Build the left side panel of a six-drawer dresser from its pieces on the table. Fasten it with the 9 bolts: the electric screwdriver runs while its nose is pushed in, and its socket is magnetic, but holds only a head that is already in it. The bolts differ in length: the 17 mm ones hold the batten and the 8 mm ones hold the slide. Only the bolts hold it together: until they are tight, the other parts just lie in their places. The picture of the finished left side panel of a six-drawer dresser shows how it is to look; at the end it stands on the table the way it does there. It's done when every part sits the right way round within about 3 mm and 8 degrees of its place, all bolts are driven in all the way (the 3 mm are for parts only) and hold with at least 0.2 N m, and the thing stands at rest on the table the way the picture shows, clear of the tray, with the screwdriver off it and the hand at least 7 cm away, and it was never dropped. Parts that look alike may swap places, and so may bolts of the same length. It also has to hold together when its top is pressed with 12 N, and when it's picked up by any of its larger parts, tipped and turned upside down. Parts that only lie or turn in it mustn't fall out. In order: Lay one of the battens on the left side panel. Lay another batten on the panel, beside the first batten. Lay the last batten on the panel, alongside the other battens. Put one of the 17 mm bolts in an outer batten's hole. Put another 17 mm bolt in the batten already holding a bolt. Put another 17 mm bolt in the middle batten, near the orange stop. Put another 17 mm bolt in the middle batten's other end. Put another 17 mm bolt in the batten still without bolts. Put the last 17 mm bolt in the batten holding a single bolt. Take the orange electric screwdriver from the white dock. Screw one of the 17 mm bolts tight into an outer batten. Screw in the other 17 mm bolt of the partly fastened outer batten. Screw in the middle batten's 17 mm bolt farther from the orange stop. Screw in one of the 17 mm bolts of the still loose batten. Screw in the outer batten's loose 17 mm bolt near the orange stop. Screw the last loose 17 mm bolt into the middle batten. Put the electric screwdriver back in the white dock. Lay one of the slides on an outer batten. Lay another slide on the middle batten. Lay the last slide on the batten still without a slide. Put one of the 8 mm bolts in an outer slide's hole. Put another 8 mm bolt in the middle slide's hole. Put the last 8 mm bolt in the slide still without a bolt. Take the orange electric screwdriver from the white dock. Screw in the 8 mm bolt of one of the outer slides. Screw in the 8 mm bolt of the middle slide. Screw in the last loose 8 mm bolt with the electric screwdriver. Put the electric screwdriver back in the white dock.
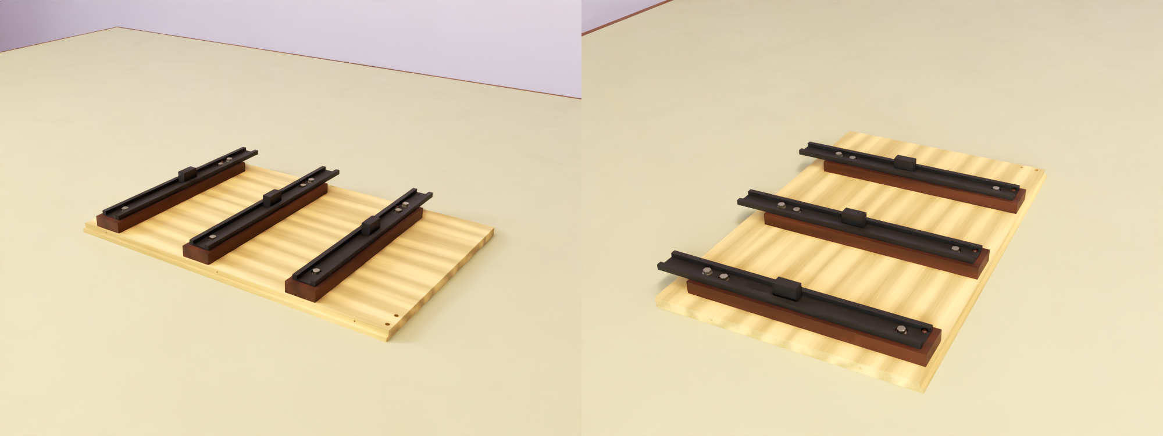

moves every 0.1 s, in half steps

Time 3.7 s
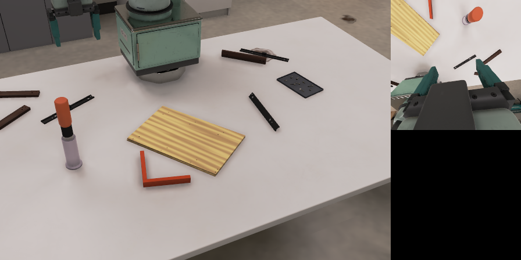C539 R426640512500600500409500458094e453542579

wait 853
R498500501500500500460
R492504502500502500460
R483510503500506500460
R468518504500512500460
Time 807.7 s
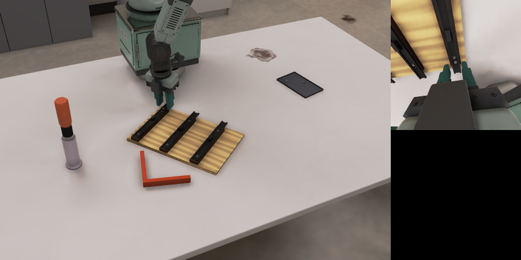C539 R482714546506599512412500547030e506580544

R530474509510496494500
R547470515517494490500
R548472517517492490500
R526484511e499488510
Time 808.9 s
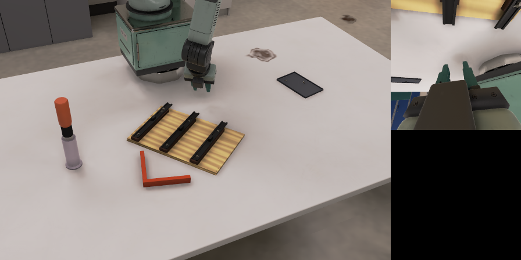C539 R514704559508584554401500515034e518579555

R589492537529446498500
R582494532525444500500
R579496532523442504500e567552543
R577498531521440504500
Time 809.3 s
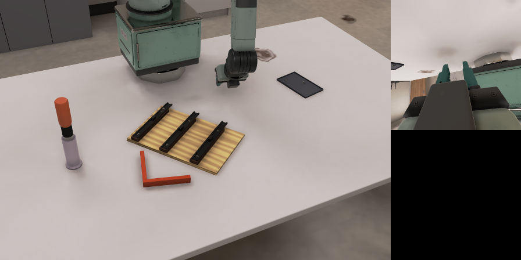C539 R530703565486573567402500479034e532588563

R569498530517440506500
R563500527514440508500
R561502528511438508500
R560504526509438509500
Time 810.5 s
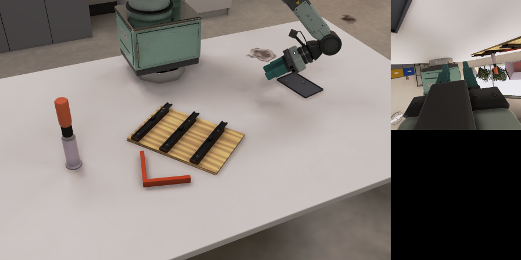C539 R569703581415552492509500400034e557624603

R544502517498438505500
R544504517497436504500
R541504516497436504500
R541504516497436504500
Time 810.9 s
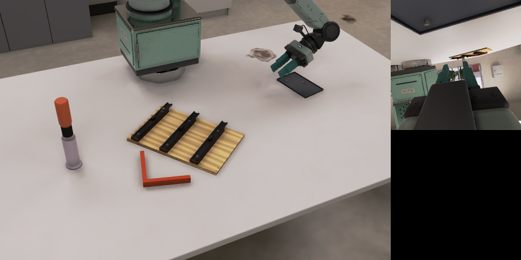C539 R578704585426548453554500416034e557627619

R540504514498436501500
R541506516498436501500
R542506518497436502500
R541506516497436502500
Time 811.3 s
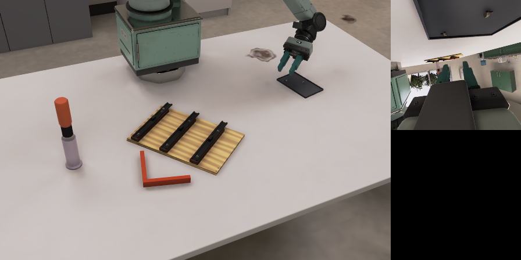C539 R587705588455546424586500449034e554622634

R538506515498436501500e476466573
R538506515500436500500
R536508515500436500500
R535508513499436498500
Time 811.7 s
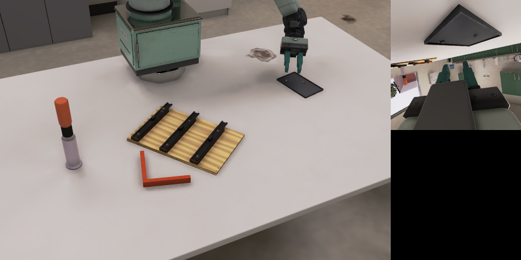C539 R595706591494545411600501494034e549616648

R537506514499436498500
R536506515499438498500
R533510514499442498500
R528514514500448500500
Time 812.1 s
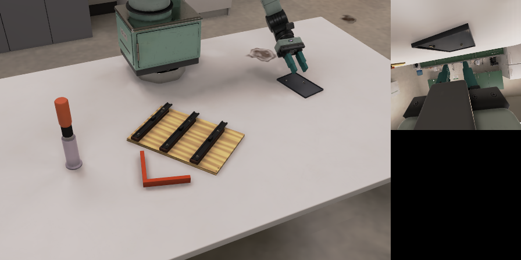C539 R603708594535544417592500539034e542614661

R522514511500460500500e474528544
R516514507500472500500
R509512504500484500500e492520514
R504510503500492500500e500508500
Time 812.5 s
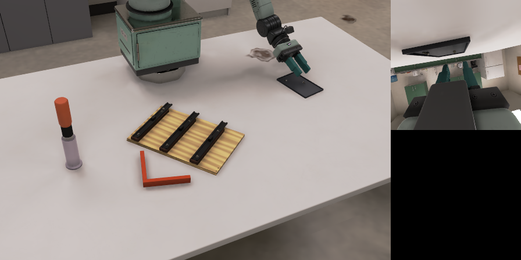C539 R607711596552544427581500558034e537619668

R500506500500496500500
hold
hold
hold
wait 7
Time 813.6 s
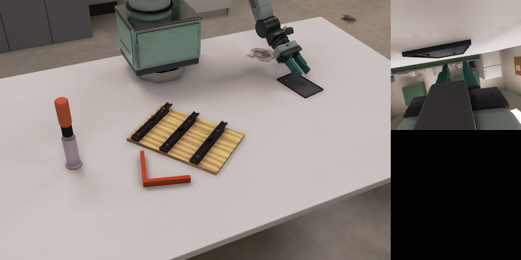C539 R607712596554544428580500560034e538620668

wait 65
R502502499500500500495
R503504498
R503506496
R503510494500498500495
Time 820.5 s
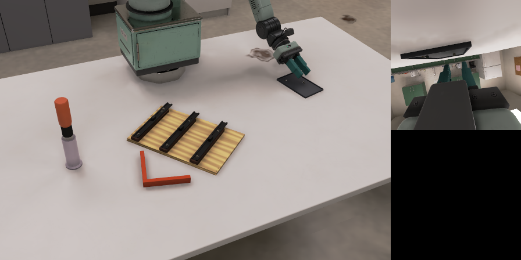C539 R607713595554544428580500560029e538620667

R505512493500496500500
R504514495500498500495
R503516496500498500500
R502514499500498500495
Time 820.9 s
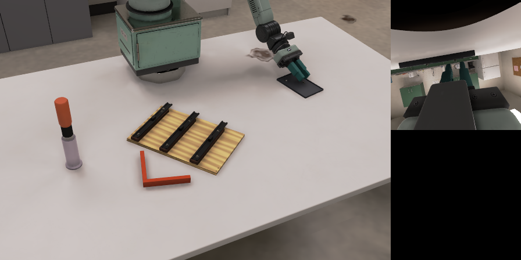C539 R608716594555544429579500561015e539624667

R502512499
R500510500500500500496
R499510498
hold
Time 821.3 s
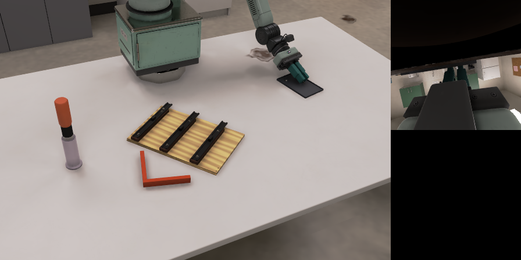C539 R608718594555544429579500562011e539626666

R500504500
hold
R498502501500500500497
hold
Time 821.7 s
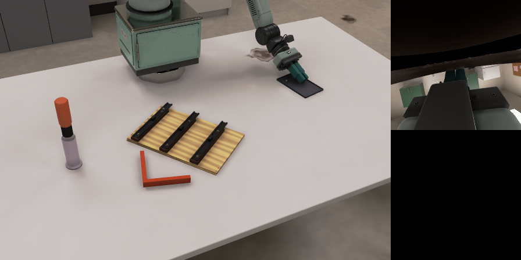C539 R608718594555544429579500562007e539626666

R500502500500500500497
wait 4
R500502500500500500505
hold
hold
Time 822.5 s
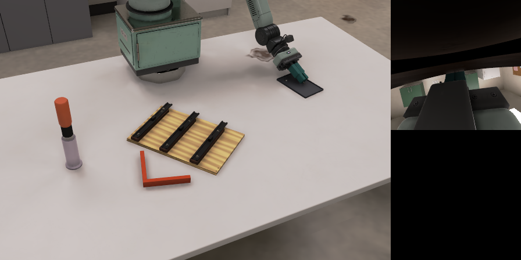C539 R608718594555543429579500562005e539627666

hold
hold
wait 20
R500498500
R500492500
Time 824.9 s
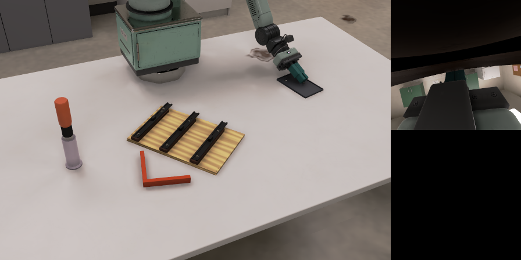C539 R608718594555544429579500562005e539626666

R496484497503506501500
R490478494503512501500
R480476488504522503500
R472472483505534504500
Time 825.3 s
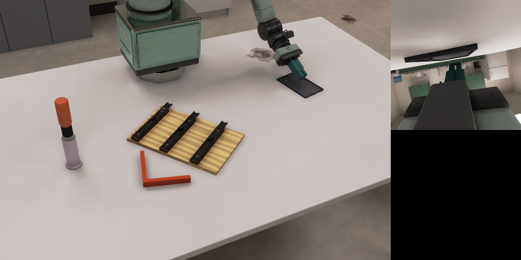C539 R605713593546546424586500552005e540620664

R464474476510546506500
R458480473512552505500
R453484469514558504500
R450488468514560504500
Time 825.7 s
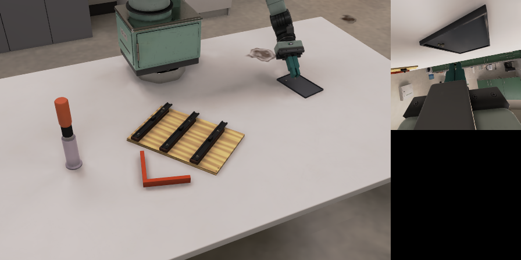C539 R596709587513554417599500515005e547608650

R450490468513560502500
R450490468513562499500
R450490468513562499500
R450490468514560497500
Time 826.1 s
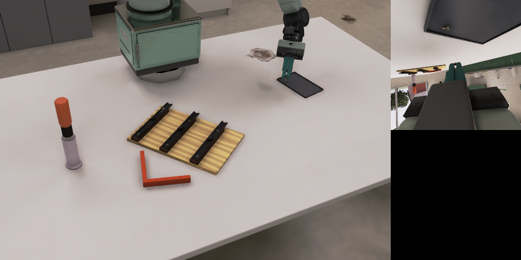C539 R585707580477562425596500471005e552604633

R449492469513560495500
R448494467512562493500
R448494467510560492500
R449492469510560492500
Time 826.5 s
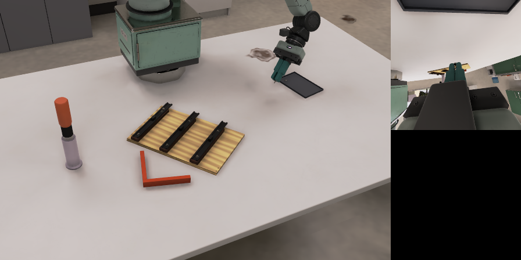C539 R574705573452570447574500432005e553601618

R447492470509560491500
R448494472508560489500
R447494470508560489500
R448496472508558489500
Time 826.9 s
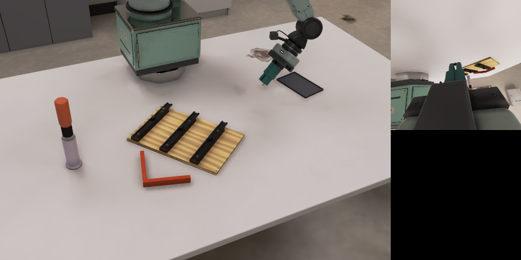C539 R563704567440577476537500407005e551596602

R450496471505558488500
R449498469502560487500
R447498470501560486500e471470440
R448498472499558487500
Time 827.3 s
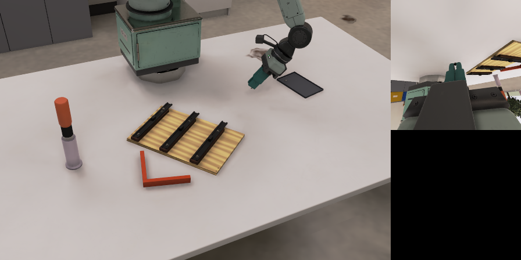C539 R552704561444583503494500400005e546590588

R449498469497562486500
R450498468497562486500
R450498471498558488500
R449498474496558489500
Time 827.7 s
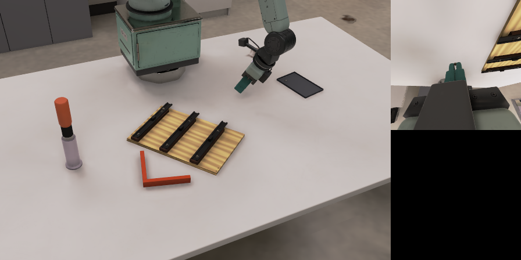C539 R541703554459588524451500413005e538584575

R449500474491558489500
R450498471490560490500
R449500474491560491500
R450502475491558491500
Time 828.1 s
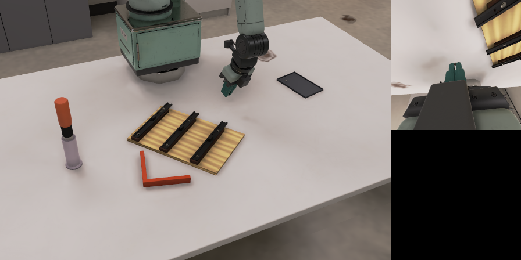C539 R530703549478592532418500443005e528578566

R451502474489558492500
R450502473488560495500e458480473
R452504472486558496500
R452508472486558499500
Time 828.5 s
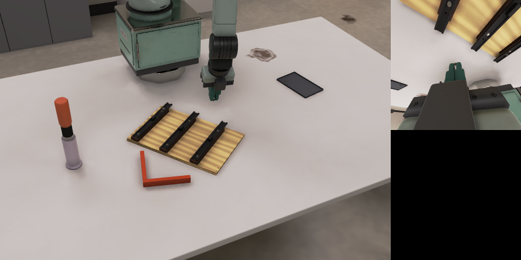C539 R519704542495596528401500483005e518574559

R452508472486558499500
R452508472487558501500
R455510472488556502500
R458512473488554502500
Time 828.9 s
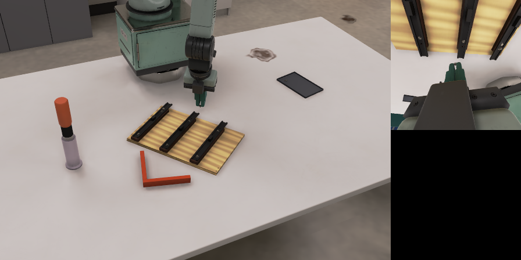C539 R509706536505598519404500526005e509572553

R465514478490542503500
R474518482492532502500
R483520489497522502500
R491518496498512501500
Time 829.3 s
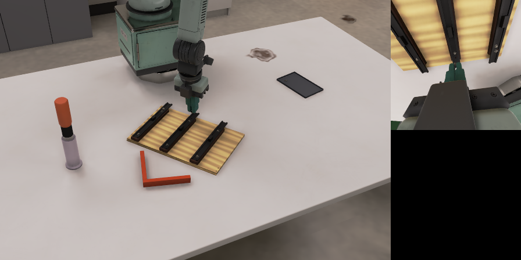C539 R504710533507599513412500547005e504573548

R499512498
R500508500
hold
R500502500
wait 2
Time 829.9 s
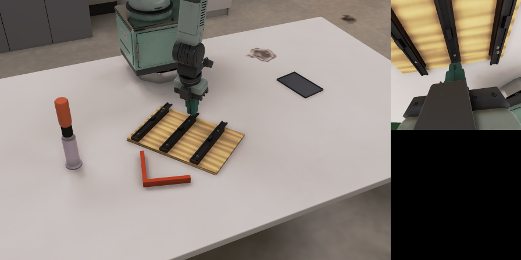C539 R504712533507599513412500547005e503575546

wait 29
R500502500
R500506500
R499510498
R499510498
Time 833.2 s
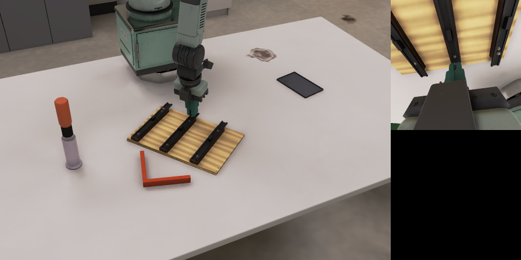C539 R504713533507599513412500547005e503576545

R500508500
R501506502
R500506500
hold
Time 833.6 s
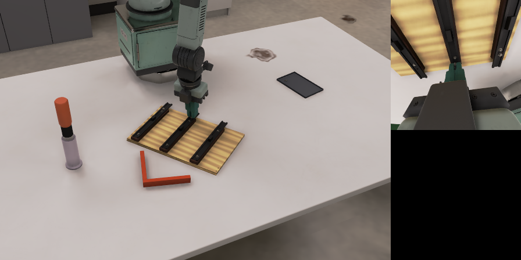C539 R504715533507599513412500547005e502577544

R500504500
hold
hold
hold
hold
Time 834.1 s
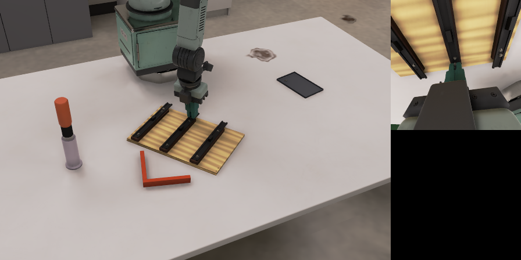C539 R504715533507599513412500547005e502577544

hold
hold
hold
hold
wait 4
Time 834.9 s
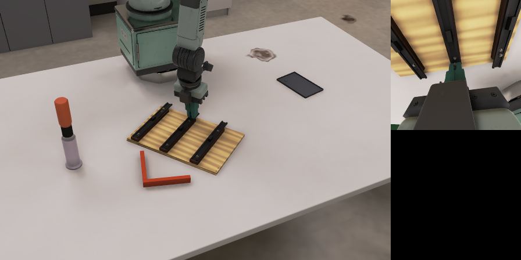C539 R504715533507599513412500547005e502577544

hold
hold
hold
hold
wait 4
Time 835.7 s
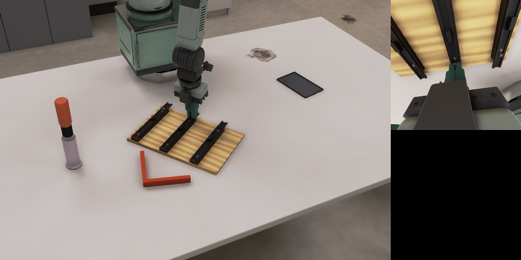C539 R504715533507599513412500547005e502577544

hold
hold
hold
hold
hold
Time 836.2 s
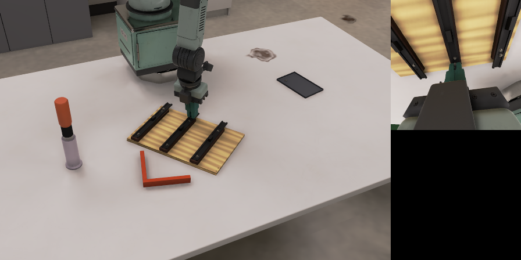C539 R504715533507599513412500547005e502577544

hold
hold
hold
hold
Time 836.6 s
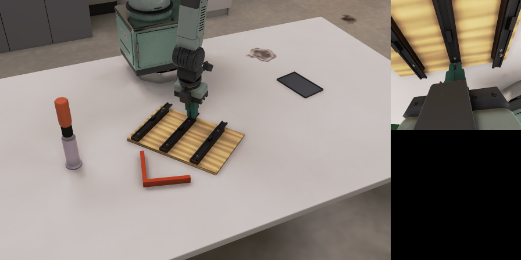C539 R504715533507599513412500547005e502577544

hold
hold
hold
hold
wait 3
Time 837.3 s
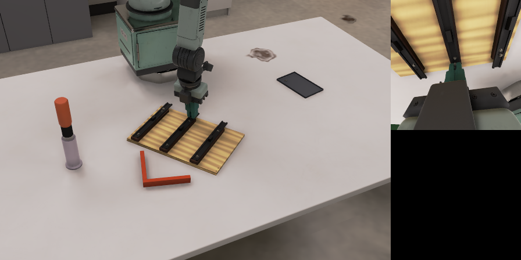C539 R504715533507599513412500547005e502577544

hold
hold
hold
hold
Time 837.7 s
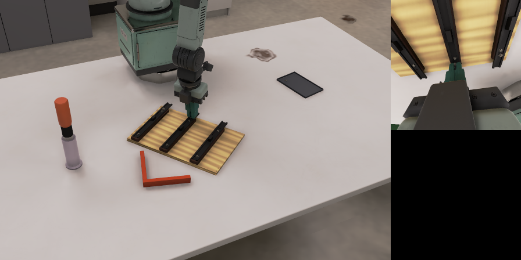C539 R504715533507599513412500547005e502577544

hold
R500498500
hold
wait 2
R498502501
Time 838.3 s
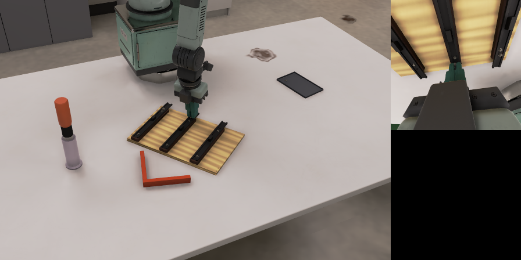C539 R504715533507599513412500547005e502577544

hold
R500502500
R500502500
R500502500
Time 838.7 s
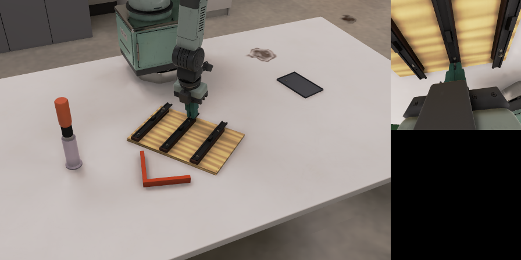C539 R504715533507599513412500547005e502577544

R500502500
hold
hold
R501502502
hold
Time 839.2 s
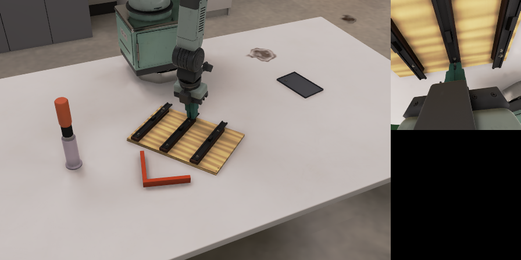C539 R504716533507599513412500547005e502578543

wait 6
R500500500500500500525
hold
hold
hold
